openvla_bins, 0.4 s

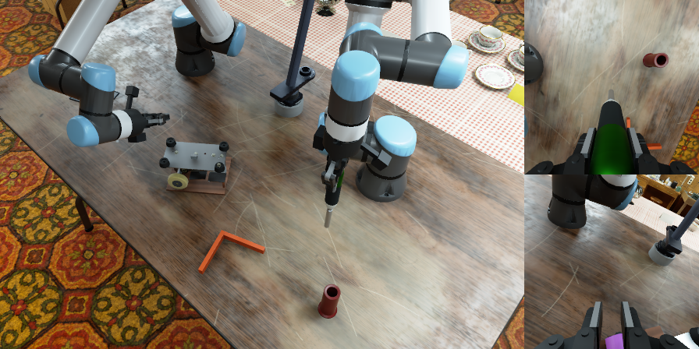R -295 -165 1317, 47 -23 85, 88 7 -47, 19. L 154 5 967, 0 62 78, -46 70 -55, 31. Camera 1859, 0 -63 -78

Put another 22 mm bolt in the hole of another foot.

72 93 162 68 113 107 56 128 128 128 128 128 128 3
